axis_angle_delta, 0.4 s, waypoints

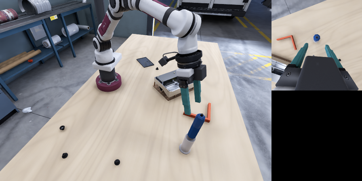R 487 -303 261, 32 -16 -93, -44 -90 0, 62. Camera 400 -648 591, -23 71 -66, 95 30 0

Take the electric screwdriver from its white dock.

position: 1.7 -0.9 -5.3; rotation: 0.01 -0.02 1.00 9.9; gripper: 5.7
